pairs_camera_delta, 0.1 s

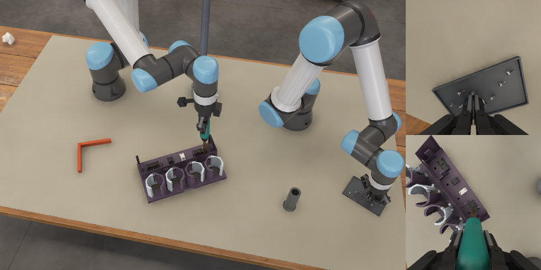R 8 -36 1316, -1 58 81, 27 -78 56, 36. L 616 222 1350, 18 50 85, -47 -72 52, 2. Camera 2011, 0 -59 -81

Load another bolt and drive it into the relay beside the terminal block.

R: position x=+0 y=+2 z=+3 rotation rx=-0.1 ry=+0.0 rz=+0.0 grip=-9 | L: position x=+0 y=+1 z=+1
